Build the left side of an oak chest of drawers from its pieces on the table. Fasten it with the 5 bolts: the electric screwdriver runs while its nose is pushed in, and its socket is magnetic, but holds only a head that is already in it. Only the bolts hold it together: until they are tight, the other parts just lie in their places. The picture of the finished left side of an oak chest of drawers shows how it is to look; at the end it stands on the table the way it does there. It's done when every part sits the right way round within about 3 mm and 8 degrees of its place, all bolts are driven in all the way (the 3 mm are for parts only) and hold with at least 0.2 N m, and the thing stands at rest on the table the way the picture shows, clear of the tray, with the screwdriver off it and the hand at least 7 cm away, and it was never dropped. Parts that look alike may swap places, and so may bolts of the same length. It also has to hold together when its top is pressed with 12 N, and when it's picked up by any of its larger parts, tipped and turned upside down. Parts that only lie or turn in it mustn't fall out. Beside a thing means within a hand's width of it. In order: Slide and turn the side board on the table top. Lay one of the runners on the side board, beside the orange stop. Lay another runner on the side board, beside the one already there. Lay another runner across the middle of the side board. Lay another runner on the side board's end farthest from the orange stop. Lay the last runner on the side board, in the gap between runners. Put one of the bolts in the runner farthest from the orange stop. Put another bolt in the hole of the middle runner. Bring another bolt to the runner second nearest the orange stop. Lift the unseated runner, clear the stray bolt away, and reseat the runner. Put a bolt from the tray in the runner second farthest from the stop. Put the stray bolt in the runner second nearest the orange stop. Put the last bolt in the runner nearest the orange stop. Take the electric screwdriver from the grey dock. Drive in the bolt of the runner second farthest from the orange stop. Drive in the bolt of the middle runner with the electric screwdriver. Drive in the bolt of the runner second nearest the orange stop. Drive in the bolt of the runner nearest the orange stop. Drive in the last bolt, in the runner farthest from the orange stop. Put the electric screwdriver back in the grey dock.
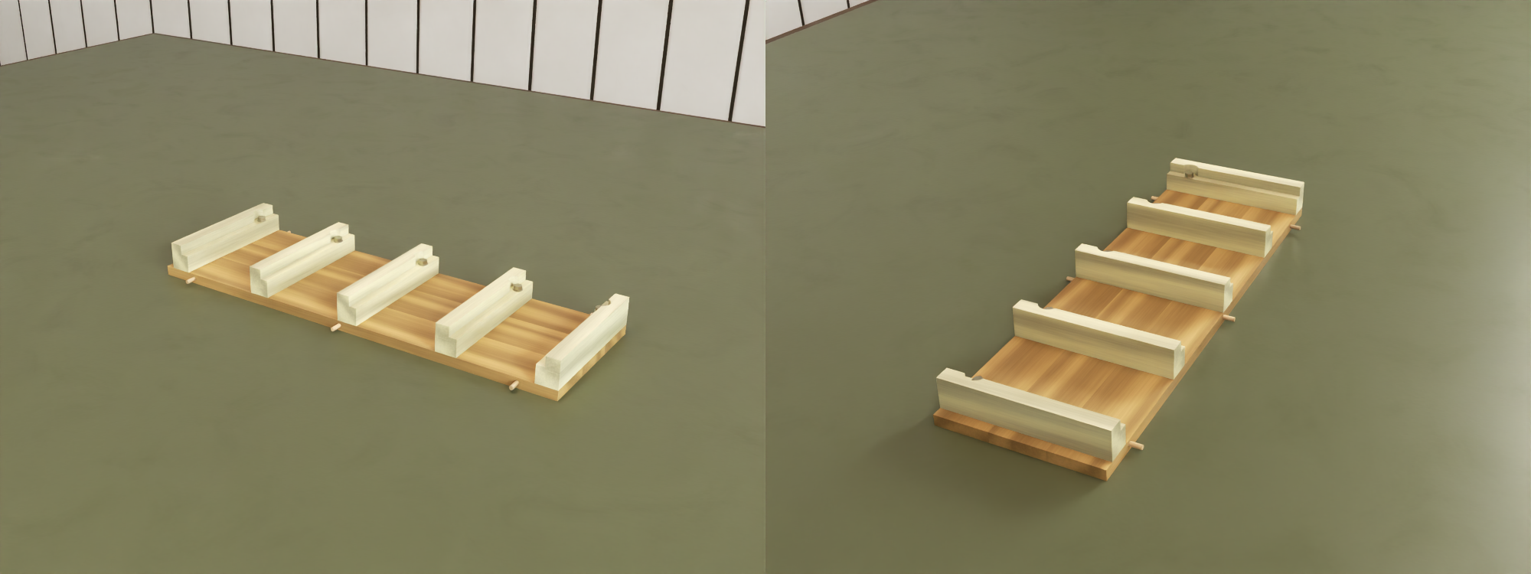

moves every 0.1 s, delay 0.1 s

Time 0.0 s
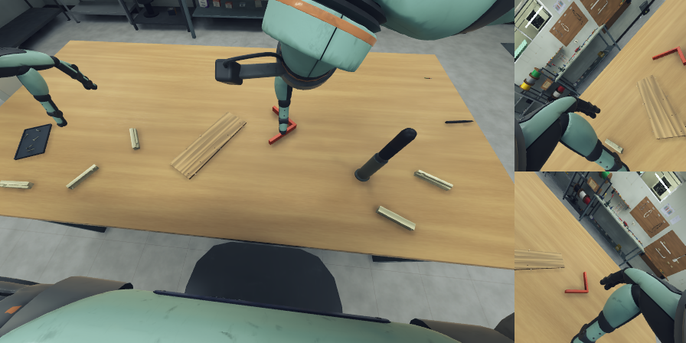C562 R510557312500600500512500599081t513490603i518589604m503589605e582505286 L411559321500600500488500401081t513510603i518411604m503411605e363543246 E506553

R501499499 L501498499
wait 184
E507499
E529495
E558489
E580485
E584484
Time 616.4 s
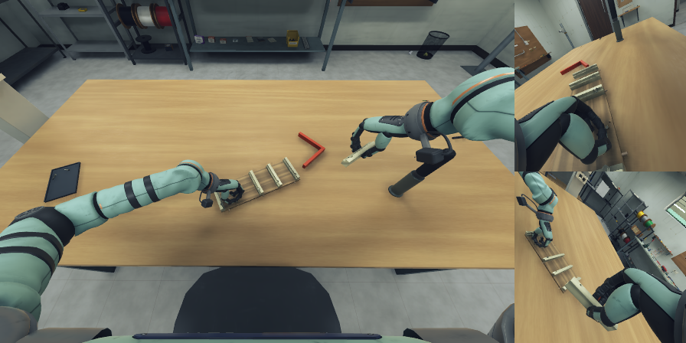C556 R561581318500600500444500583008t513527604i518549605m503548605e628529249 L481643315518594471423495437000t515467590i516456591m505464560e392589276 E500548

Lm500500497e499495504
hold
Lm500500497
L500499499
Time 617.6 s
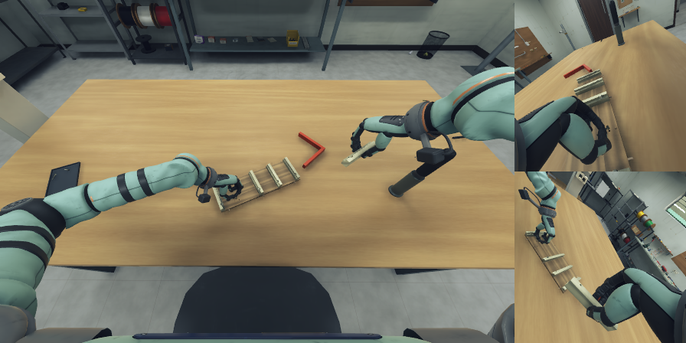C556 R561581318500600500444500583008t513527604i518549605m503548605e628529249 L480636316518594471423495437000t515467590i516456592m505463555e391584279 E500548

L493494504
L494496504
L496498503
Ri500493497 L498499501
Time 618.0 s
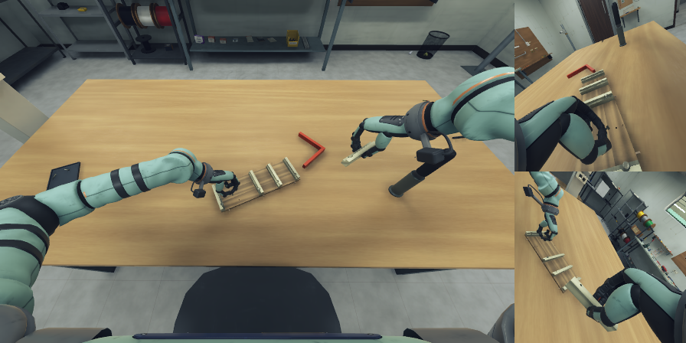C556 R561581318500600500444500583008t513527604i517549605m503548605e628529249 L478635318518594471423495437000t515467590i516456592m505463555e389582279 E500548

hold
hold
hold
hold
hold
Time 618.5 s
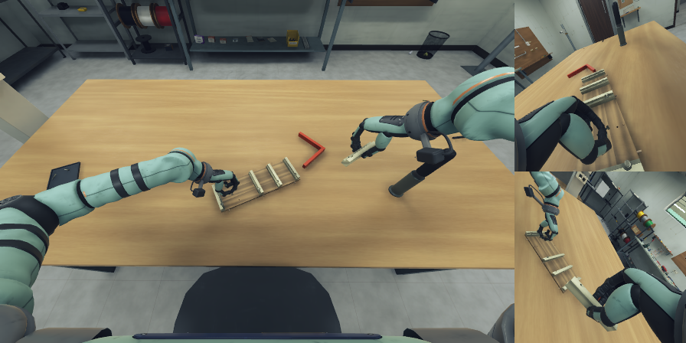C556 R561581318500600500444500583008t513527604i518549604m503548605e628529249 L477635318518594471423495437000t515467590i516456592m505463555e389582279 E500548

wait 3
Li501503498
hold
hold
L500498498500499500500
L500498497500497500500
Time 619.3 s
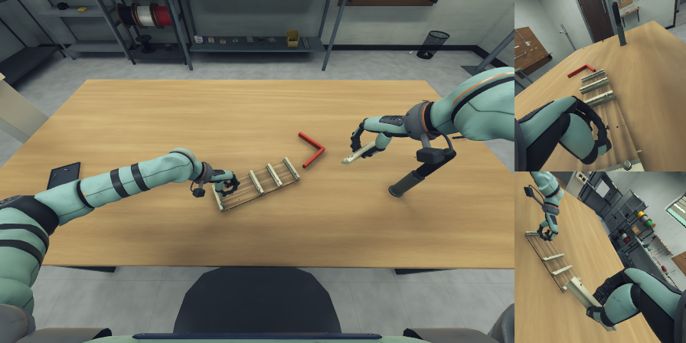C556 R561581318500600500444500583008t513527604i518549604m503548605e628529249 L477635318518594471423495437000t515467590i516457591m505463555e389582279 E500548

L500498494500494500500t501497499
L501498491500491500500
L501498488500488500500
L502498486500486500500
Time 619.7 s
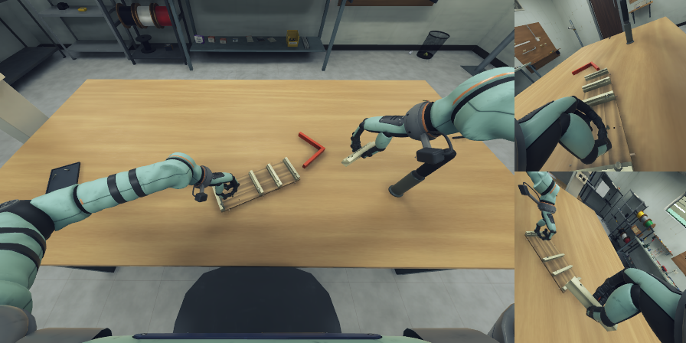C556 R561581318500600500444500583008t513527604i518549604m503548605e628529249 L478634316521594473430495428000t515467590i516457591m505463555e388583277 E500548

L503497485500484500500
L503497485500483500500
L503498485500483500500
L503498485501484500500
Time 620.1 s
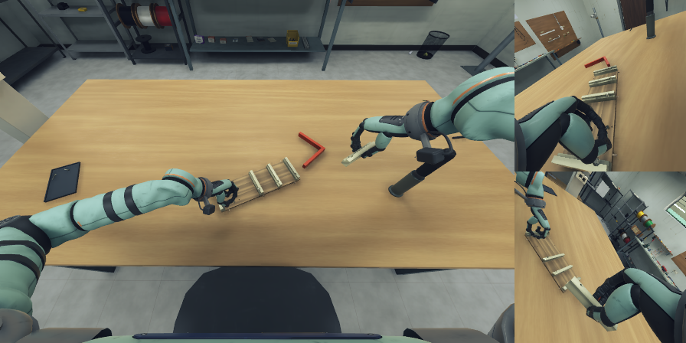C556 R561581318500600500444500583008t513527604i518549604m503548605e628529249 L479634310527594479450495413000t515467590i516457591m505463555e387588271 E500548

L502498485501484500500
L502498485500483500500
L502498486500483500500
L501498486500483500500
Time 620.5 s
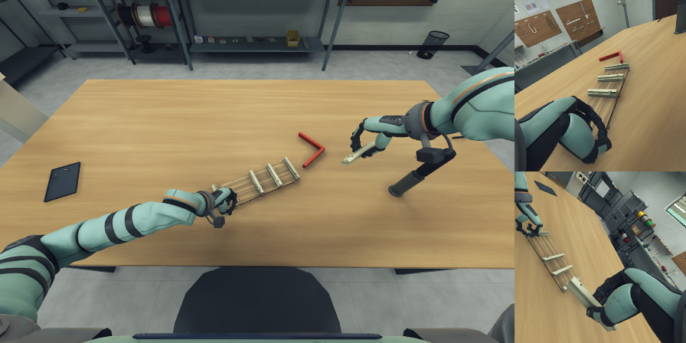C556 R561581318500600500444500583008t513527604i518549604m503548605e628529249 L480633304532594487474495404000t515467590i517457591m505463555e389596264 E500548

L500499487500483500500
L499499488500484500500
Rt500510497 L500499487500484500500
L500499487500483501500
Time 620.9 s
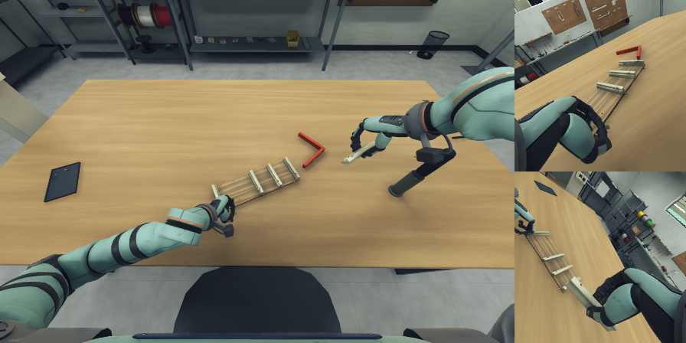C556 R561581318500600500444500583008t513527604i518549604m503548605e628529249 L480633298536593497503495400000t515467590i517457591m505463555e396608254 E500548

L500499488500484501500
L501500488501485500500
Rt501510497 L501504490501487500500e518513481
Rm500496498 L500508492500490501500
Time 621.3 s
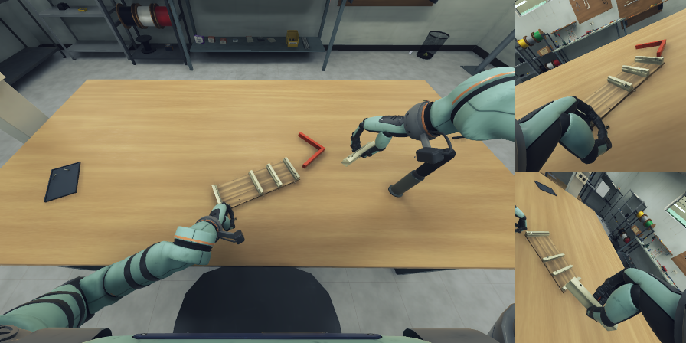C556 R561581318500600500444500583008t513527604i518549604m503548605e628529249 L480634294535593505526496404000t515467590i517457591m505463555e404616244 E500548

L499513494500494501500
L499516497500497500500
L498516499e493497502
L498514499
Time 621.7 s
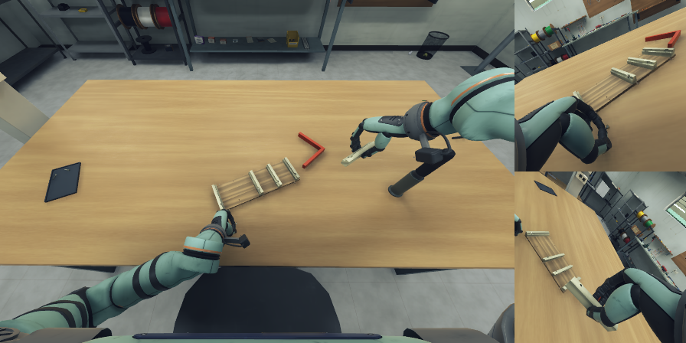C556 R561581318500600500444500583008t513527604i518549604m503547605e628530249 L480640293534594507532496405000t515467590i517457591m505463555e405617241 E500548

L498510499
L499506499
L500503499
L500502499
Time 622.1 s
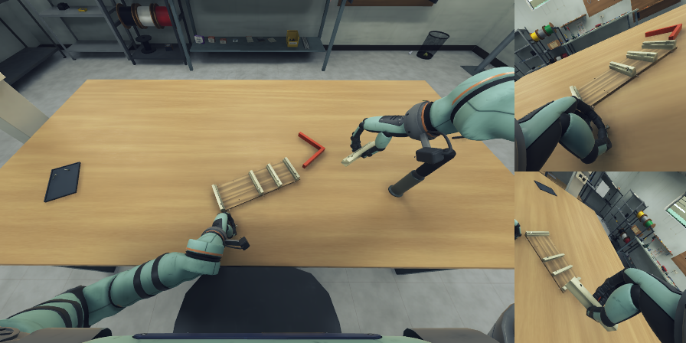C556 R561581318500600500444500583008t513527604i518549604m503547605e628529249 L480644293534594507532496405000t515467590i517457591m505463555e403616242 E500548

Lt500499499i500501499
Lt500501500i500499500
hold
Lt500502500i500498500
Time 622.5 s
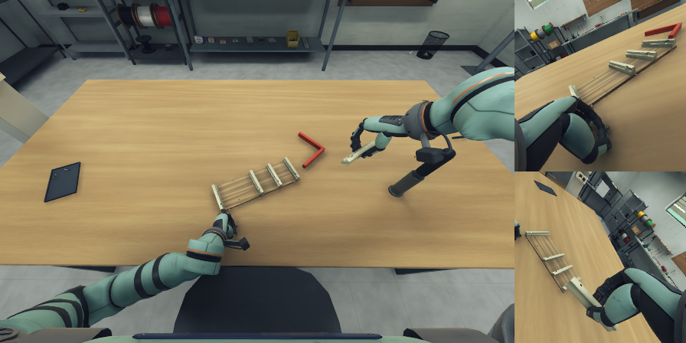C556 R561581318500600500444500583008t513527604i518549604m503547605e628529249 L480645292534594507532496405000t515467590i516456591m505463555e403616242 E500548

Lt500505500i499493500m500500502
Lm500501504
Lm500500505
Lm500500505
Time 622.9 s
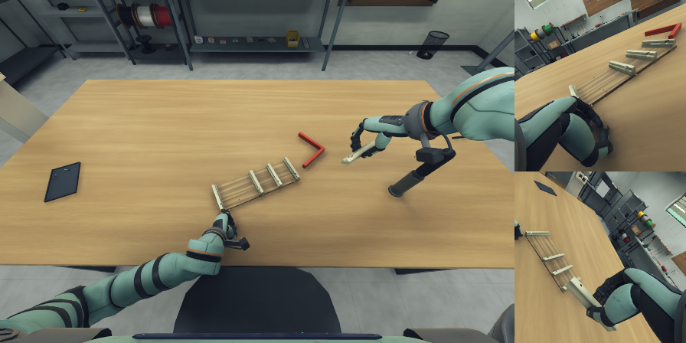C556 R561581318500600500444500583008t513527604i518549604m503547605e628529249 L480645292534594507532496405002t515471590i516450591m505463558e403616242 E500548

Lm500500504
hold
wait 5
L499498498
L497496497
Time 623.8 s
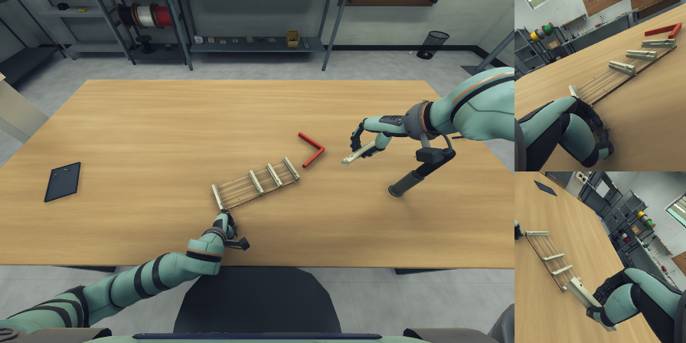C556 R561581318500600500444500583008t513527604i518549604m503547605e628529249 L480645292534594507532496405003t515472590i516449591m505463562e403616242 E500548

L494492496
L491488495
Ri499493498 L489486494e491495497
L488485494
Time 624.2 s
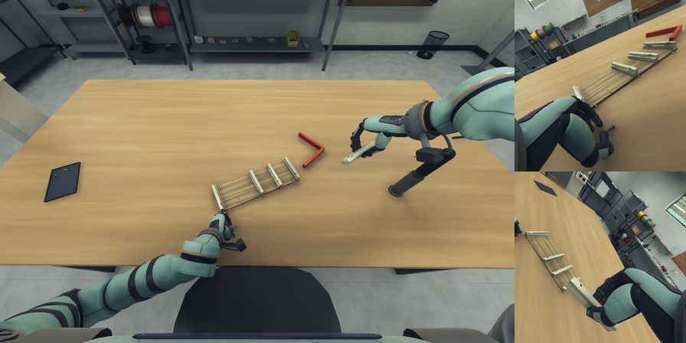C556 R561581318500600500444500583008t513527604i518549604m503547605e628529249 L478642291534594507532495405003t515472590i516449591m505463562e401615240 E500548

L491488495
L494492496
hold
L499498499
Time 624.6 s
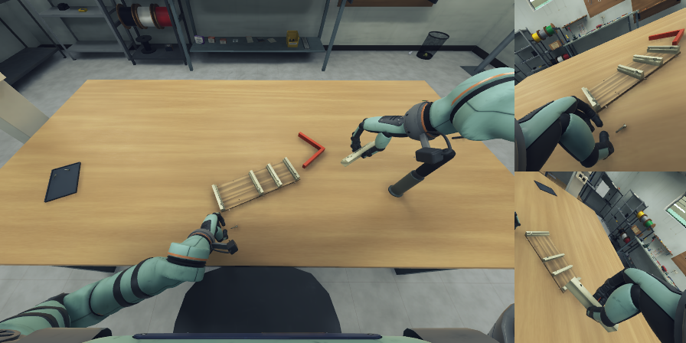C556 R561581318500600500444500583008t513527604i517549605m503547605e628529249 L474637289534594507532496405003t515472590i516449591m505463562e398613238 E500548

hold
hold
Rt500510497m501497499
hold
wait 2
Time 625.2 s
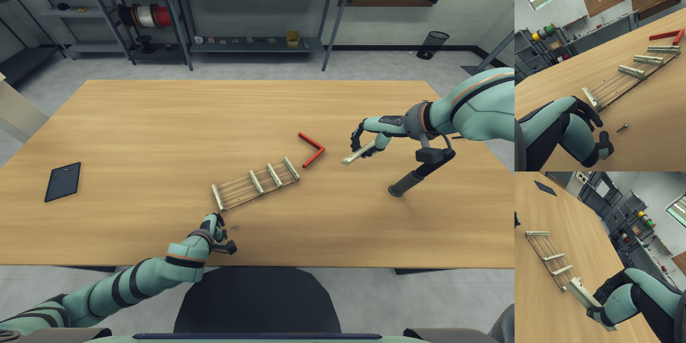C556 R561581318500600500444500583008t513527604i517549605m504548605e628529249 L474637289534594507532496405003t515472590i516449591m505463562e398613238 E500548

hold
hold
Rt501510497
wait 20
Rt502510497
hold
hold
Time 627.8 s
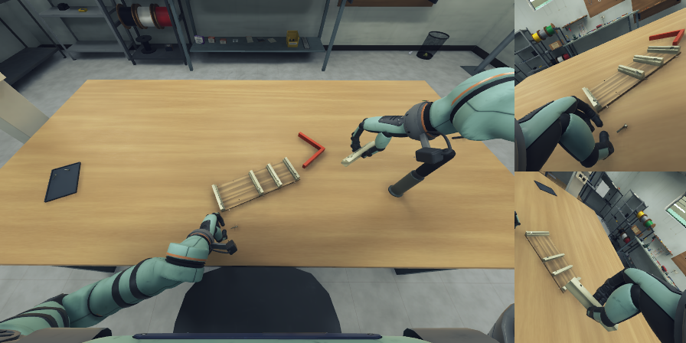C556 R561581318500600500444500583008t513527604i517549605m504548606e628529249 L474637289534594507532496405003t515472590i516449591m505463562e398613238 E500548

Rt501510497
hold
Ri501493497
hold
hold
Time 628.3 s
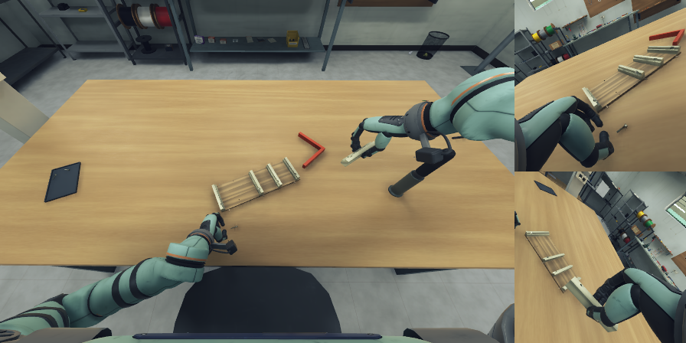C556 R561581318500600500444500583008t513527604i517549605m504547605e628529249 L474637289534594507532496405003t515472590i516449591m505463562e398613238 E500548

hold
Ri499493498
hold
hold
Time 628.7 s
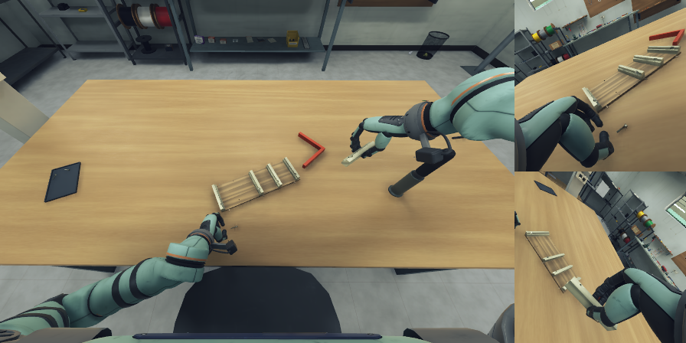C556 R561581318500600500444500583008t513527604i518549605m504548606e628529249 L474637289534594507532496405003t515472590i516449591m505463562e398613238 E500548

hold
hold
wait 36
R496499500500499500500 L499498503
R492501500500497500500 L500496508500501501500
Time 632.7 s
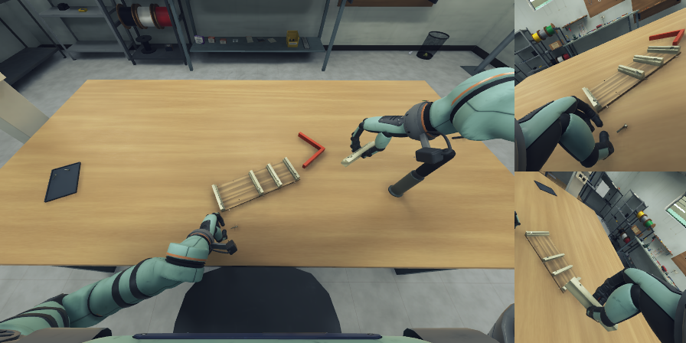C556 R561581318500600500444500583008t513527604i518549605m504548606e628529249 L474637289534594507532496405003t515472590i516449591m505463562e398613238 E500548

R488503502500494500500 L502495514500503501500e501497517
R483506503500492500500 L503494521501505501500
R477508505500489500500 L503492530501507502500
R473510506500486499500 L504491536501507503500
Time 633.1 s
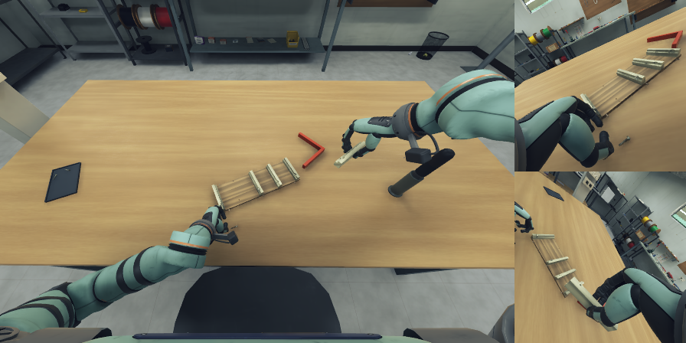C556 R556584319500600500437500578008t513527604i518549605m504548606e627533255 L474636296533594506528497404003t515472590i516449591m505463562e399612245 E500548

R471511506501485499500 L505490539501508503500e503489538
R471511505501485500500 L504490538501508502500
R470511504500485500500 L499487534501508503500
R469512502500485500500 L493483527501509503500e490478526
